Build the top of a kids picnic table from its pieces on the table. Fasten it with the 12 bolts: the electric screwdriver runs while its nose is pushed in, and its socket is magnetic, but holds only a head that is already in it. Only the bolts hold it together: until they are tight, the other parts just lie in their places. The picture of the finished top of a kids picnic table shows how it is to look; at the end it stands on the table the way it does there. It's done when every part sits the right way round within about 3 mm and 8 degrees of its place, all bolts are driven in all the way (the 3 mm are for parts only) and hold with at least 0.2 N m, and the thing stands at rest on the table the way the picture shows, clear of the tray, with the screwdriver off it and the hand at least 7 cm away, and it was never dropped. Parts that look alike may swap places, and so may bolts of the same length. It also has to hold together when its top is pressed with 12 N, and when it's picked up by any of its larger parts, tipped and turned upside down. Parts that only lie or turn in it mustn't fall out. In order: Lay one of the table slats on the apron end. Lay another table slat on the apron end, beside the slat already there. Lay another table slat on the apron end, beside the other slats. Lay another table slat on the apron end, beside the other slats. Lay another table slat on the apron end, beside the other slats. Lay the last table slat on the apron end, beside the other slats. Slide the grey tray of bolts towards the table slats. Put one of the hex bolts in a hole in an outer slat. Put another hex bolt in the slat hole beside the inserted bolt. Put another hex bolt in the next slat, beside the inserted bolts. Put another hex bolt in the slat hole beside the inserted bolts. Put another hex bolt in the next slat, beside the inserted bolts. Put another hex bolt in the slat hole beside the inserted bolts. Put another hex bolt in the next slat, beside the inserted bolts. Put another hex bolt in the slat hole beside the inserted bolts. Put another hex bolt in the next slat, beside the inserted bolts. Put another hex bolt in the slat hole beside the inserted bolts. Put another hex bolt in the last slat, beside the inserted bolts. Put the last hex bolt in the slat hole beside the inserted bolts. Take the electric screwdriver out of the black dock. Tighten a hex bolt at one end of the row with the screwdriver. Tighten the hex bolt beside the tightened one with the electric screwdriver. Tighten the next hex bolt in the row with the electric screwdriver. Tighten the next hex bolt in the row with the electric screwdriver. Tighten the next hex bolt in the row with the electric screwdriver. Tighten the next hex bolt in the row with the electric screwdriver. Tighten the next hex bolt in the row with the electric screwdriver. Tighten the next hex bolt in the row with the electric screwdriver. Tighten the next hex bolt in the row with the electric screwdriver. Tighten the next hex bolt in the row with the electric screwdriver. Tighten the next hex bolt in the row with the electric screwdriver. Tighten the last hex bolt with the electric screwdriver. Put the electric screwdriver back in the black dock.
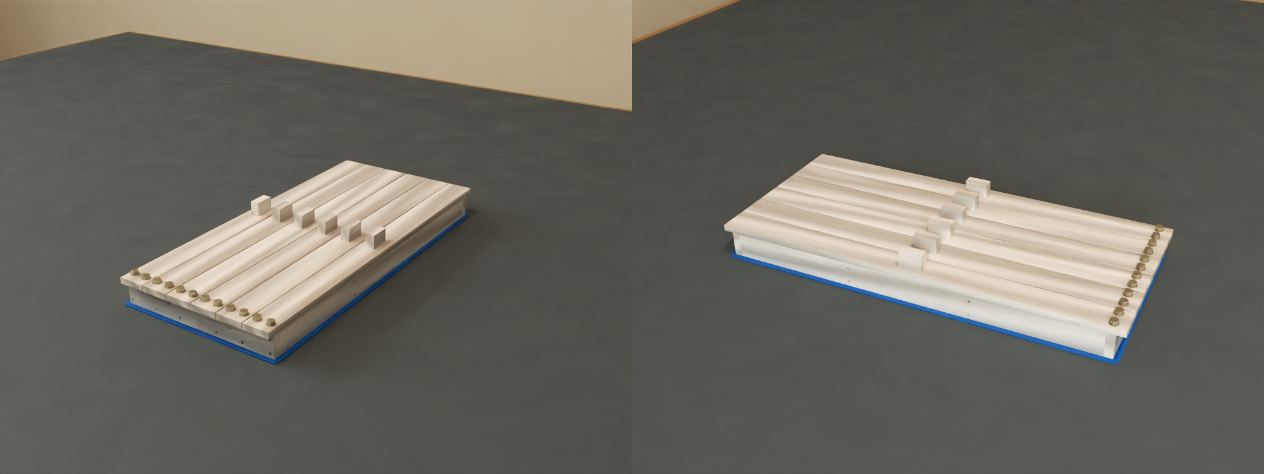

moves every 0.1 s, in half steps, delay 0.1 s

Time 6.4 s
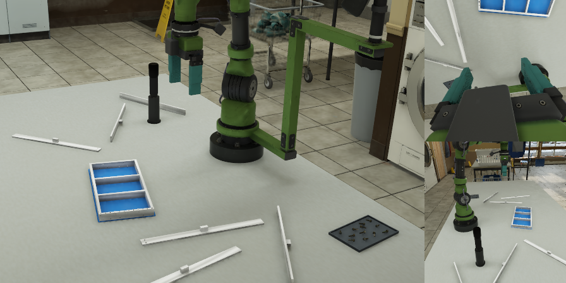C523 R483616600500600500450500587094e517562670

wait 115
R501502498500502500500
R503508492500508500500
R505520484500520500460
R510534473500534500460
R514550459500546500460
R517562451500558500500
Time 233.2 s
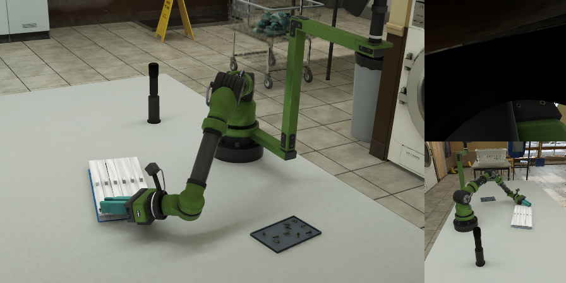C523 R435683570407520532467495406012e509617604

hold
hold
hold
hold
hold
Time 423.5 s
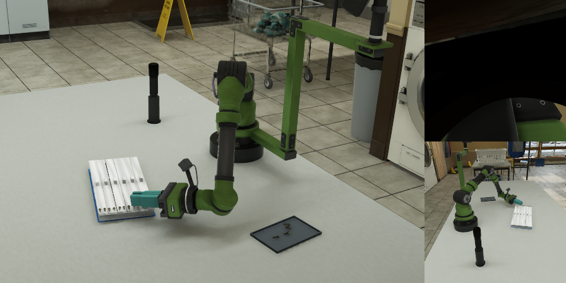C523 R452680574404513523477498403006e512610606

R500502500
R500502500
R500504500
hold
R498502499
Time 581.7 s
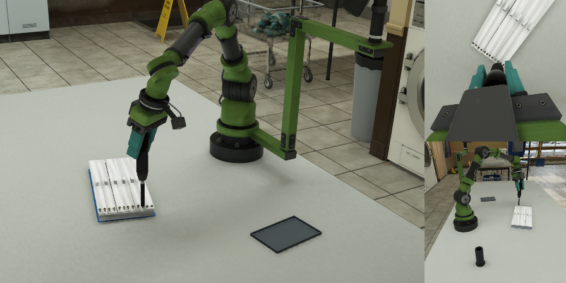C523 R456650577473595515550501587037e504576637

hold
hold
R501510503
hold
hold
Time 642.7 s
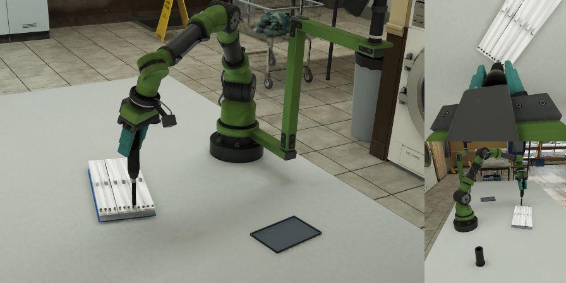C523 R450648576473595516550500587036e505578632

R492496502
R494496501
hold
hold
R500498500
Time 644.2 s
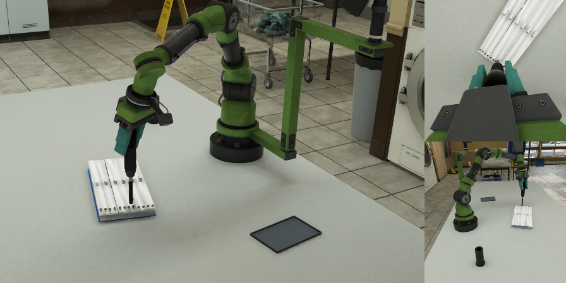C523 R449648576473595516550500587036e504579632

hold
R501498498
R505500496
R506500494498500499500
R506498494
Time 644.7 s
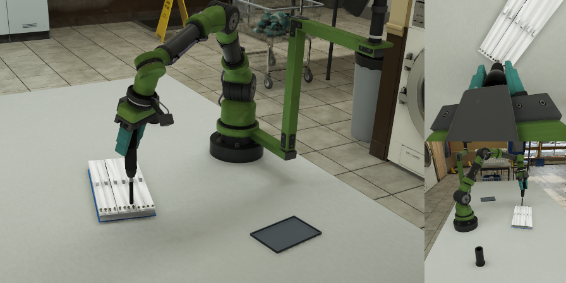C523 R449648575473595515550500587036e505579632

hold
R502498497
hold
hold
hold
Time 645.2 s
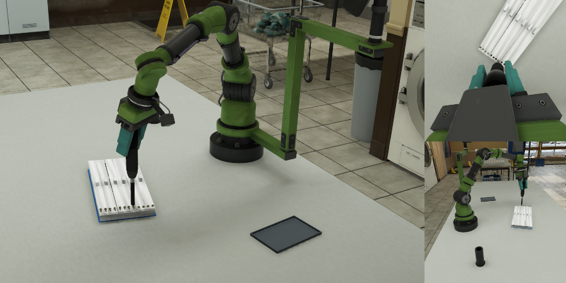C523 R450648575473595515550500587036e505579632

hold
hold
hold
hold
hold
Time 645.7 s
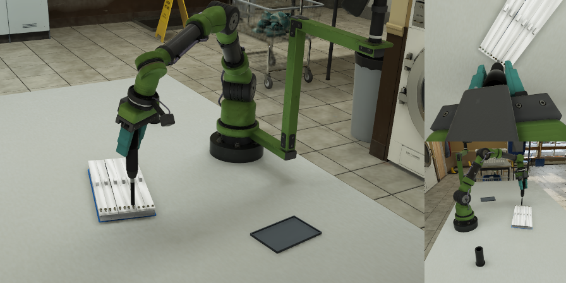C523 R450648575473595515550500587036e505579632

hold
hold
hold
hold
R500500500
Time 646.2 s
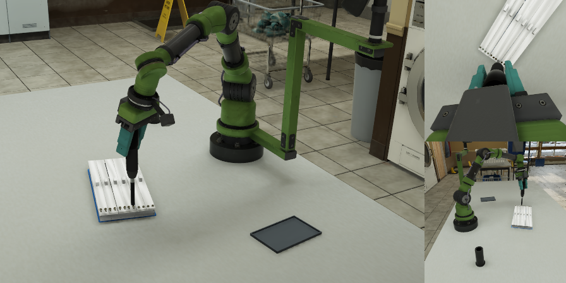C523 R450648575473595515550500587036e505579632

R500502500
R502504501
R502504501
R502502501
R500502500
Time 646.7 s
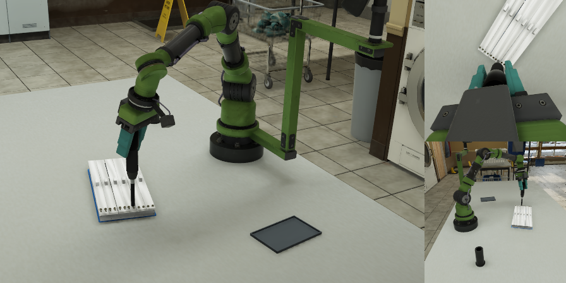C523 R450649575473595515550500587036e505579632

R500504500
hold
hold
hold
hold
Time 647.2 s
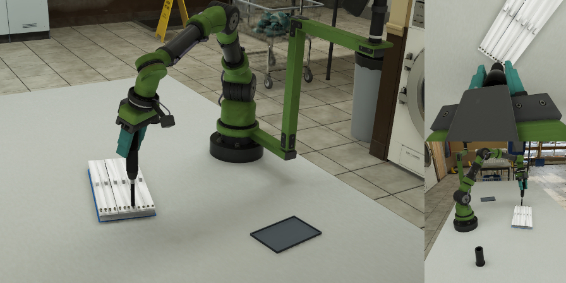C523 R450649575473595515550500587036e505579632

hold
hold
R500502500
R502500501
hold
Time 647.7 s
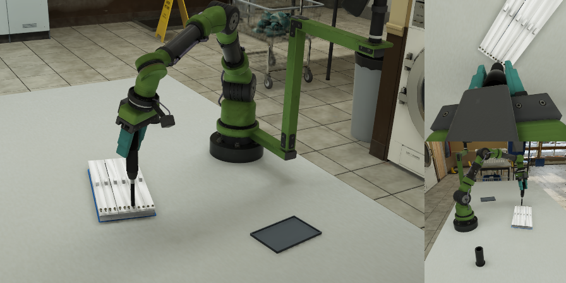C523 R450649575473595515550500587036e505579632

R503500502
R503498502
R503498502
hold
R502498501501500498500
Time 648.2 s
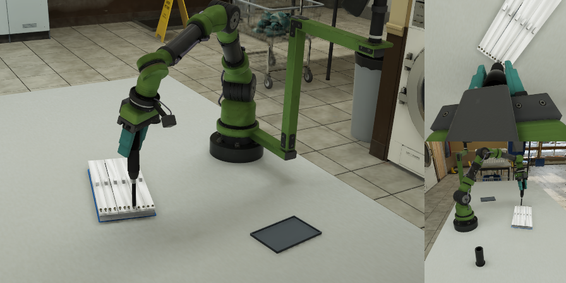C523 R451649575473595515550500587036e505578632

hold
R498500499
hold
R500504500
R502508501
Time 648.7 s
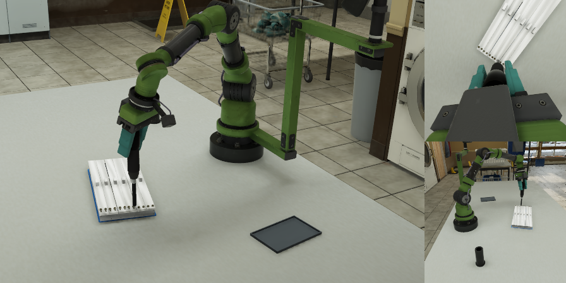C523 R450649575474595515550500587036e505578632

R501510503
R501510503
R501510503
R502510501
hold
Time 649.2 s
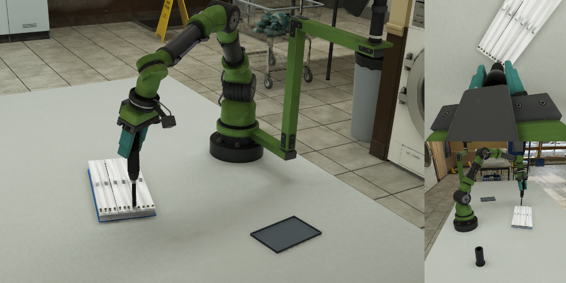C523 R451649575474595515550501587036e505578632

hold
hold
hold
hold
hold
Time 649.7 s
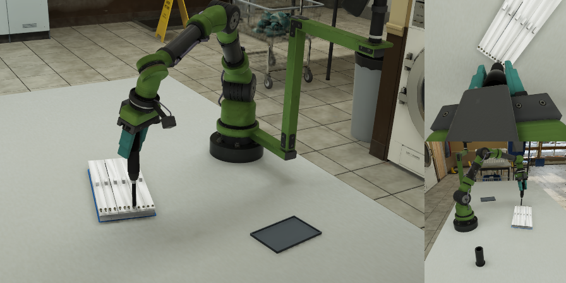C523 R451649575474595515550500587036e505578632

hold
hold
hold
hold
hold
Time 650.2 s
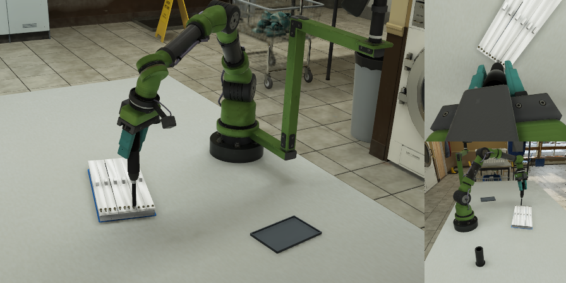C523 R451649575474595515550500587036e505578632

hold
hold
hold
hold
hold
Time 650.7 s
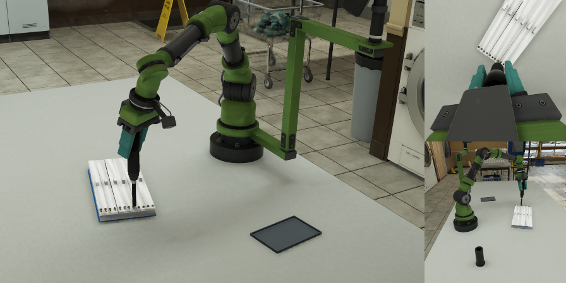C523 R451649575474595515550500587036e505578632

hold
hold
hold
hold
R503510502
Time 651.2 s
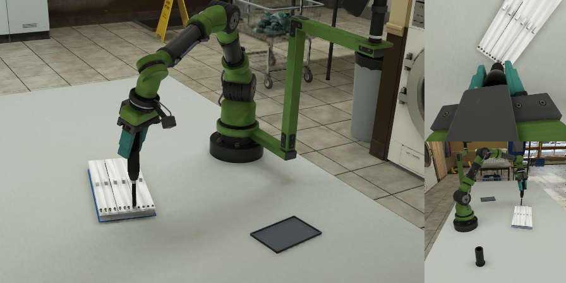C523 R451649575474595515550500587036e505578632

hold
R502508504
hold
R500510504
hold
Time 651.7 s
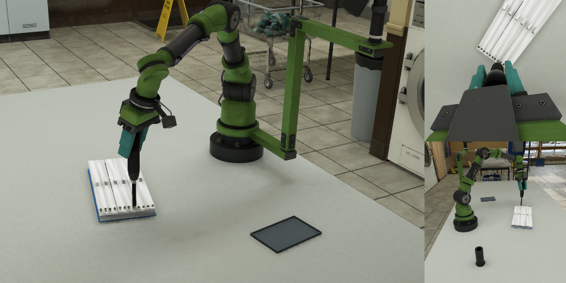C523 R451649576473595514550501587036e505578633

hold
R499510502
hold
R500510500
hold
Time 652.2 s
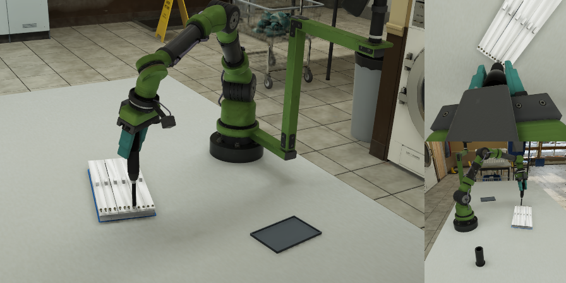C523 R450650575474595515550500587036e505578632

R500510500
R503510499
hold
hold
R503508502
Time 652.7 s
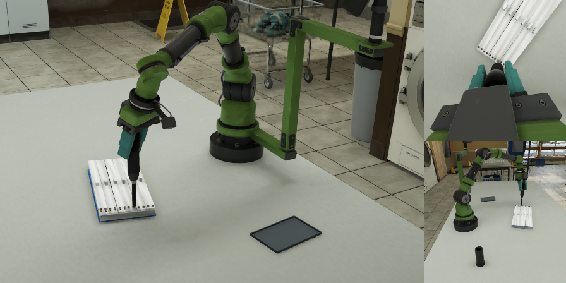C523 R451650575473595515550500587036e505579632

R505510503
R504510505
R501510503
hold
hold
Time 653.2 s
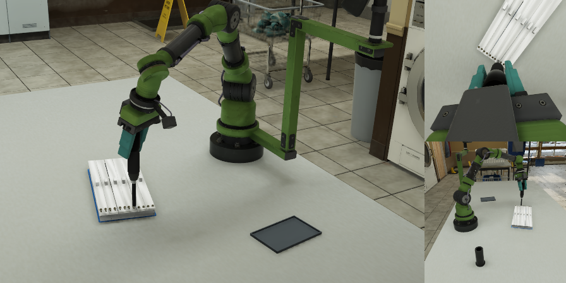C523 R451650575473595514550501587036e505578632

hold
hold
hold
hold
hold
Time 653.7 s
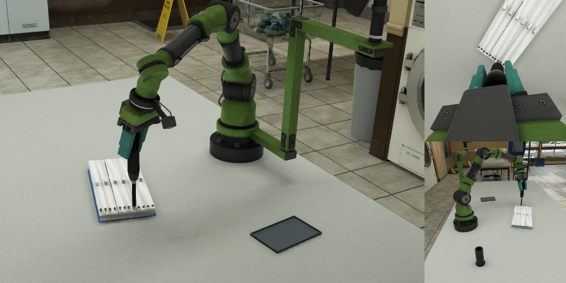C523 R451650575473595514550501587036e505578632

Re507504493
hold
hold
hold
hold
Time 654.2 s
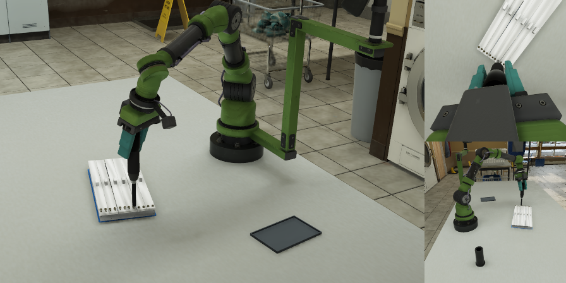C523 R451650575473595514550501587036e506578632

hold
hold
hold
hold
hold
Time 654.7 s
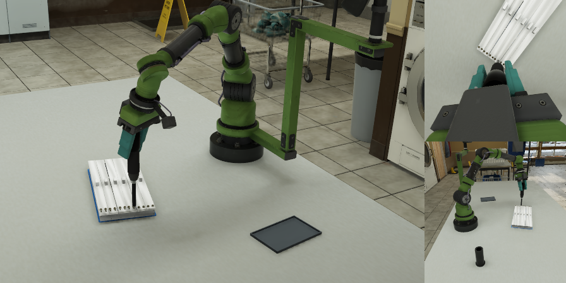C523 R451650575473595514550501587036e506578632

hold
hold
R503510502
R505510503
R504510505
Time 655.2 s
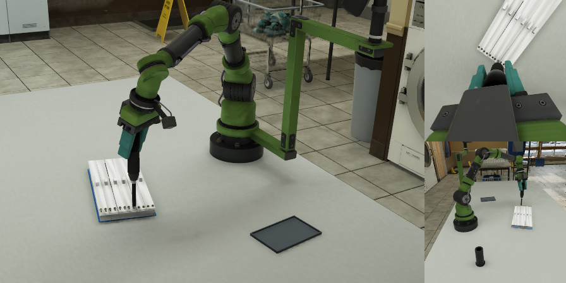C523 R451650575473595514550501587036e506578632

R501510506
hold
R500510504
R498510503
R496510502
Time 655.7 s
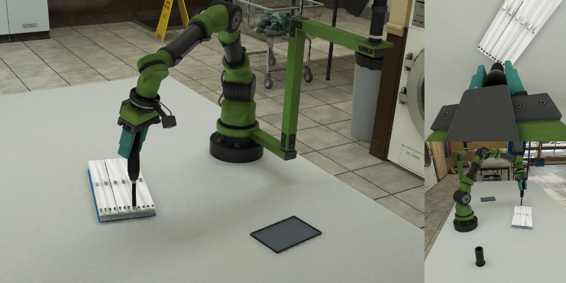C523 R450650576474595514550501587036e506578632

R497510501
R498510499
R500510500
R503510499
R504510500
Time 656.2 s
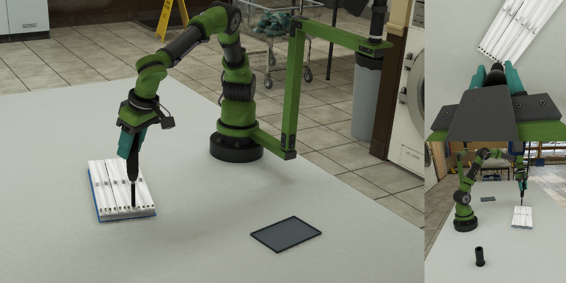C523 R450650575474595515550500587036e506579631

R507510500
R506508502
R508508503
R507510504
R506510506
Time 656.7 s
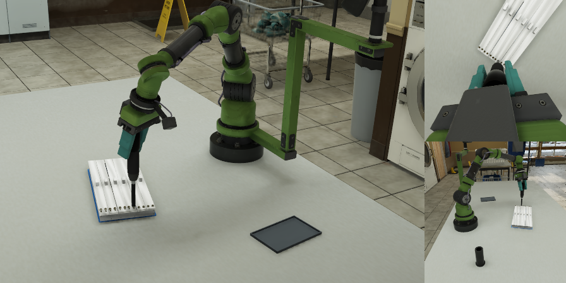C523 R451650575472595514550501587036e507578632

R502510504
R501512503
hold
hold
hold
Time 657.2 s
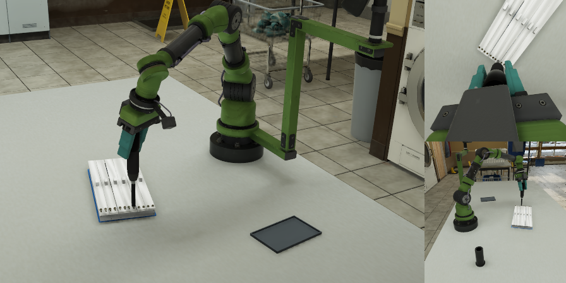C523 R450650575473595514550501587036e506578632

hold
hold
hold
hold
hold
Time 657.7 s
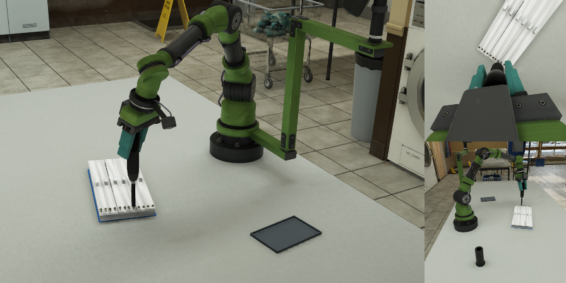C523 R450650575473595514550501587036e506578632

hold
hold
hold
hold
hold
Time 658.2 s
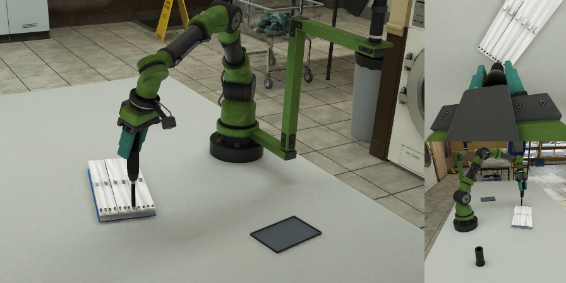C523 R450650575473595514550501587036e506578632

hold
hold
hold
hold
R503508502
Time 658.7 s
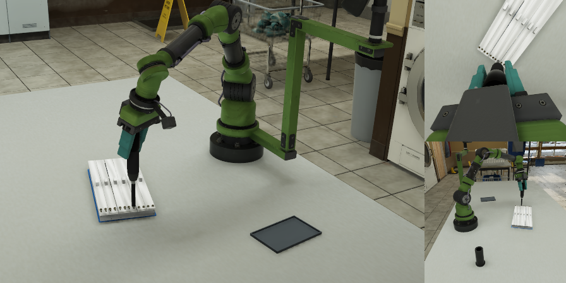C523 R450650575473595514550501587036e506578632

R503506502
R503502502
R502496504
R501494503
R495492504
